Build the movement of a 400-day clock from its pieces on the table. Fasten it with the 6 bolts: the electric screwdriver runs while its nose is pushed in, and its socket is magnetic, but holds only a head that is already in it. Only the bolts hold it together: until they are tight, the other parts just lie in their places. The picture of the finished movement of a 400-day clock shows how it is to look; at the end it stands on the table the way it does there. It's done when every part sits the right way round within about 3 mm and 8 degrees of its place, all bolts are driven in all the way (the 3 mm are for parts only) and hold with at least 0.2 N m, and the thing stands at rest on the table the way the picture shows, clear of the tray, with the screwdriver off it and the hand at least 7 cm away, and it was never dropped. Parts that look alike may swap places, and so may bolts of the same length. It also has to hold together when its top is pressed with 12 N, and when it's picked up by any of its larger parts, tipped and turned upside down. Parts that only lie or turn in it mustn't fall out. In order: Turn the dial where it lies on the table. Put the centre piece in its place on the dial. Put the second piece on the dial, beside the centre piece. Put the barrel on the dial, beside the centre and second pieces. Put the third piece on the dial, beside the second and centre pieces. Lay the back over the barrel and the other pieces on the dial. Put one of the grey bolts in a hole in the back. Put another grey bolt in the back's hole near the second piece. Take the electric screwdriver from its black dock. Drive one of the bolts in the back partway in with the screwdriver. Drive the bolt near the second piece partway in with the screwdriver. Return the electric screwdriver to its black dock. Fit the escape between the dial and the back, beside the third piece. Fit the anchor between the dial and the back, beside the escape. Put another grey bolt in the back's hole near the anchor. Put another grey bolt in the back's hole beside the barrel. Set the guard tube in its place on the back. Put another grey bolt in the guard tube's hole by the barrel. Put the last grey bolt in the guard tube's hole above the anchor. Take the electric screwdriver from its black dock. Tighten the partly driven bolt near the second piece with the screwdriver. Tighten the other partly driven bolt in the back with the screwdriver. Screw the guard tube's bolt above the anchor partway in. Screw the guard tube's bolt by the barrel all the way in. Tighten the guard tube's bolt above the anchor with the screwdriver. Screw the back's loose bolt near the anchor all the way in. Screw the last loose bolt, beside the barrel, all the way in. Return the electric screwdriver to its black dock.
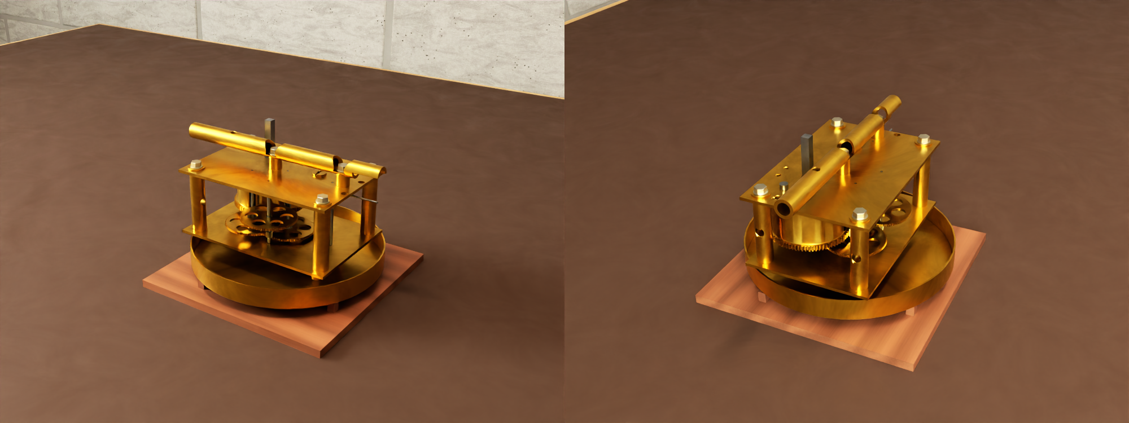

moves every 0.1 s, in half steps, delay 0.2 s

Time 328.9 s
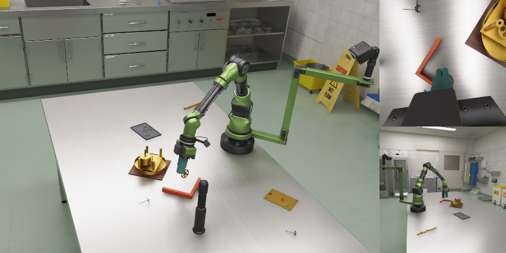C529 R505750595484597482459510591001e560647645

R491542514
R499530504
R501518501500500500500
R500512500
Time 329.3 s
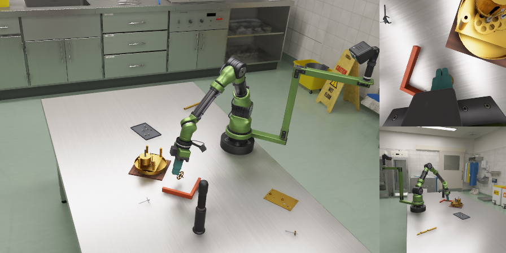C529 R501759602481597485473510596001e558648643

R500510497
R500506497
hold
R500504500
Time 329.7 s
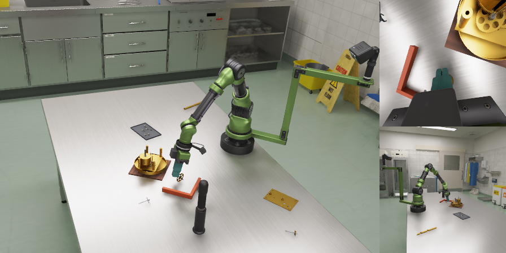C529 R501761602481597485473510596001e556650642

hold
hold
hold
hold
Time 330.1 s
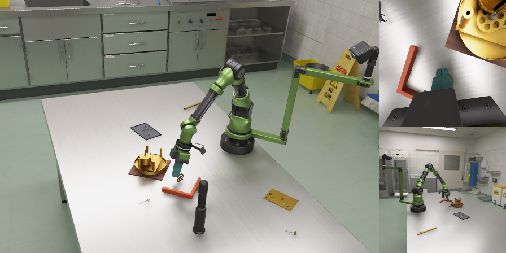C529 R501761602481597485473510596001e556650642

R500504500500500500514
R500504500500500500510
hold
hold
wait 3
